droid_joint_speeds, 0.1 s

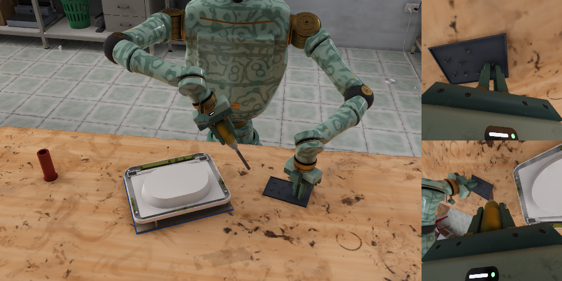R joints 106 25 -98 92 128 -67 65, 514 11 229, 0 50 -86, 26 -84 -49, 33. L joints 63 41 -68 89 96 -104 36, 515 249 20, 0 0 -100, 63 77 0, 10. Torso joints 286. Base. Camera 1470 75 937, -79 -10 -60, -12 99 0

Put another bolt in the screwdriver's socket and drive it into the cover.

[0.00, 0.00, 0.00, 0.00, 0.00, 0.00, 0.00, 1.00, -0.02, -0.03, 0.00, -0.04, -0.04, 0.03, -0.02, 0.91, 0.000, 0.000, 0.000, 0.00]
